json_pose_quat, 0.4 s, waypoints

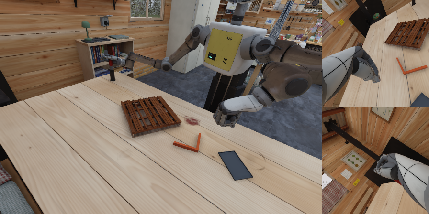R 672 -616 212, 75 64 18, 60 -77 20, 0, tips 24 79 123, 25 89 111, 5 91 120, -14 84 114. L 551 393 259, 0 0 -100, -77 64 0, 0, tips 19 -46 122, 20 -57 123, 7 -47 74, -11 -44 66. Base. Camera 995 581 605, -50 -65 -57, -83 55 9
{"right": {"position": [0.672, -0.616, 0.212], "rotation": [0.189, -0.575, -0.282, -0.744], "gripper": 0.000, "thumb": [0.024, 0.079, 0.123], "index": [0.025, 0.089, 0.111], "middle": [0.005, 0.091, 0.120], "ring": [-0.014, 0.084, 0.114]}, "left": {"position": [0.551, 0.393, 0.259], "rotation": [0.002, 0.423, -0.906, 0.001], "gripper": 0.000, "thumb": [0.019, -0.046, 0.122], "index": [0.020, -0.057, 0.123], "middle": [0.007, -0.047, 0.074], "ring": [-0.011, -0.044, 0.066]}, "base": [0.000, 0.000, 0.000]}

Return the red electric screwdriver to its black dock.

{"right": {"position": [0.660, -0.618, 0.218], "rotation": [0.189, -0.575, -0.281, -0.745], "thumb": [0.027, 0.091, 0.114], "index": [0.025, 0.086, 0.113]}, "left": {"rotation": [0.003, 0.423, -0.906, 0.002], "thumb": [0.020, -0.047, 0.121], "index": [0.020, -0.055, 0.122]}}
